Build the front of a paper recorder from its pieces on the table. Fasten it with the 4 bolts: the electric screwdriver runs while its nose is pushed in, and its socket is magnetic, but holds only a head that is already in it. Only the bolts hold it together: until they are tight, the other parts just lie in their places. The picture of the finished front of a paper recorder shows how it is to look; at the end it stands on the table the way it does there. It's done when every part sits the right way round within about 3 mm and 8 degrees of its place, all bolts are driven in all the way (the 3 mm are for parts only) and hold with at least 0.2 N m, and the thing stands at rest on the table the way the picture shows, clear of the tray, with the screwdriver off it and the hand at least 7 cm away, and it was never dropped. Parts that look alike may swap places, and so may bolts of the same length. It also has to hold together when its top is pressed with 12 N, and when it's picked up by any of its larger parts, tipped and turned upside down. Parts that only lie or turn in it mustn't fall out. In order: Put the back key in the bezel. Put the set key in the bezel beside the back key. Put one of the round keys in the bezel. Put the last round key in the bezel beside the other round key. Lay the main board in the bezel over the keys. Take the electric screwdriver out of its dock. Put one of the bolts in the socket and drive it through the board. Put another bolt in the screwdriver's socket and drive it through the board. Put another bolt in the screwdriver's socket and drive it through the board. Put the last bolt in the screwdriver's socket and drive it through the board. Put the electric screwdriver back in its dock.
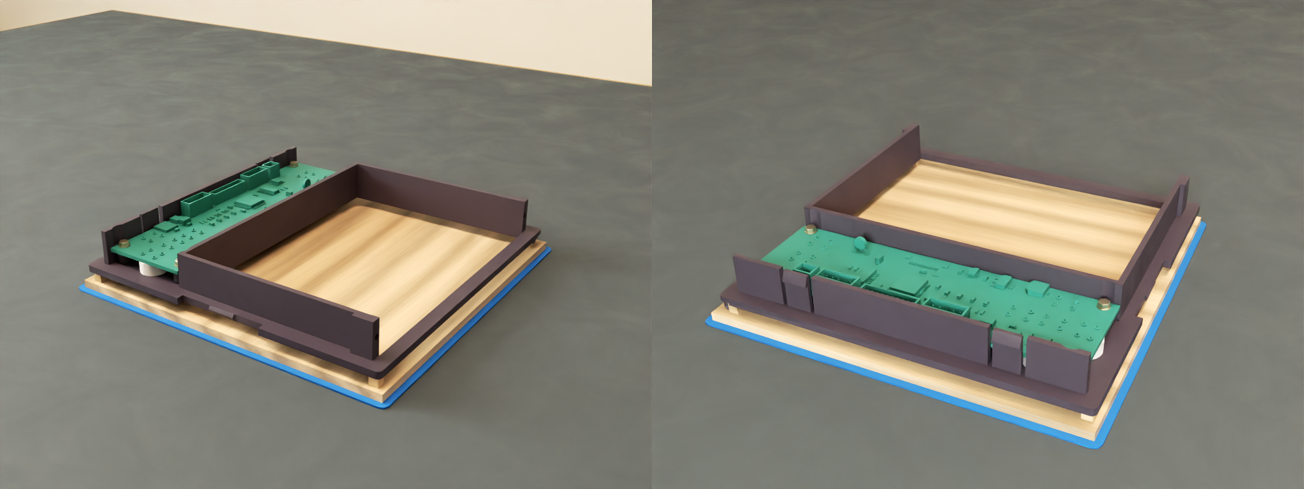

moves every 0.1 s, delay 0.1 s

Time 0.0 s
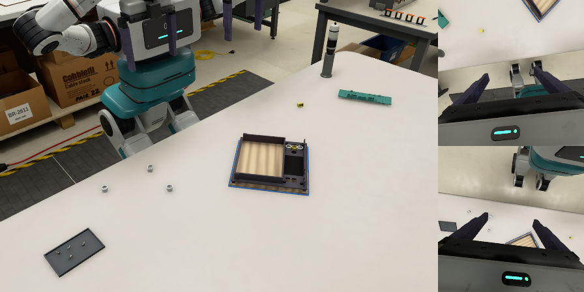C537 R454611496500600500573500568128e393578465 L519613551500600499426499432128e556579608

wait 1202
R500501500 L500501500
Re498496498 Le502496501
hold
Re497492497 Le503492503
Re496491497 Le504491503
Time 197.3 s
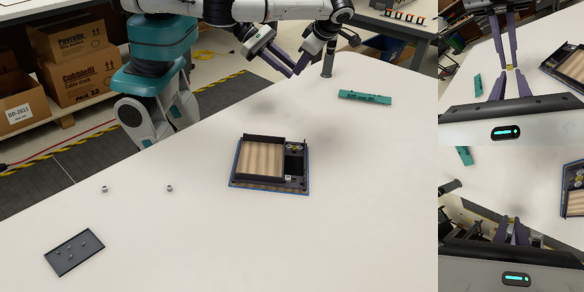C537 R562630518480586546439526425019e501567478 L558633523574547452437525426027e544591621

R497509463494494496500 L484490511
R495517456493493495500 L487492509
R494521454492492494500 L491494506
R493523454491491493500 L496497503
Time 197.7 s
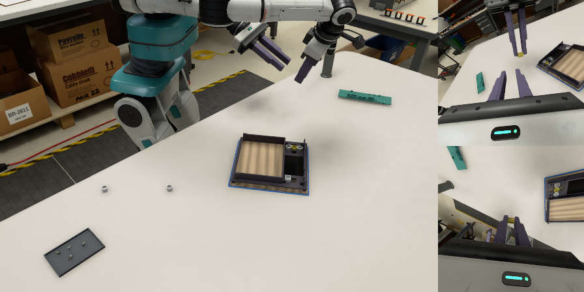C537 R561633504481590538446523419019e499567474 L552629527574547452437525427027e545591621

R494522455491491493500
R495521456491492494500e487499485 L500500500
R495522456491492494500
R495521455492491493500
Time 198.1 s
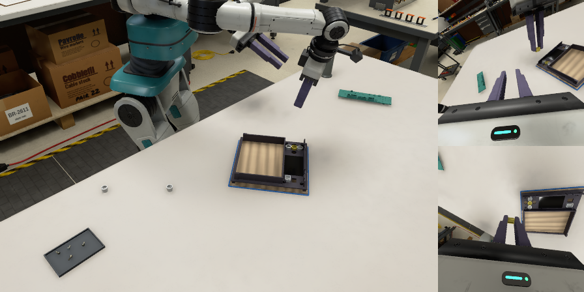C537 R558642484486596524459517410019e493568467 L551628528574547452437525426027e544590621

R494521454492491493500
R495520454491492494500
R494520456491493494500
R495520457493493494500
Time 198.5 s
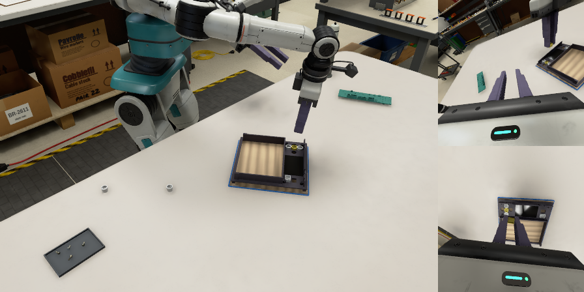C537 R556652465494599510473508404019e487570461 L551628528574547452437525426027e544589621

R494520459494494495500
R494520462496496497500
R495519467497498498500
R495518475
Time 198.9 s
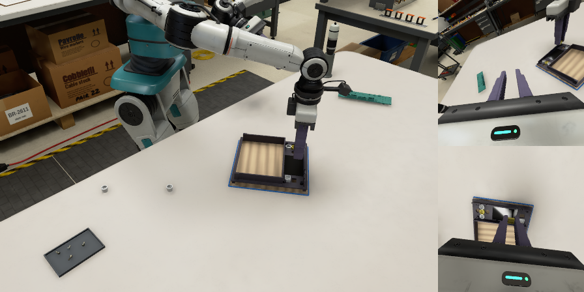C537 R553660447500600501482501402019e482573457 L551628528574547452437525426027e544589621

R496516483
R498514492
R500510498
R501505501
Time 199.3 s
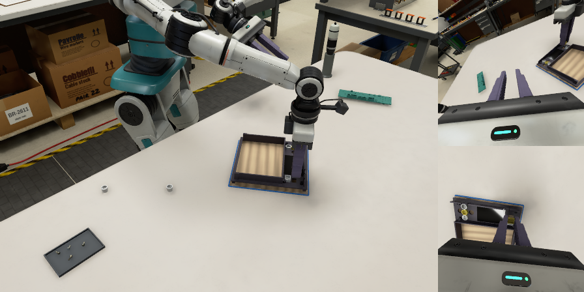C537 R552667439501600500482500402019e482577457 L551628528574547452437525426027e544589621

hold
hold
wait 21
R500501500
R499503500502500502500
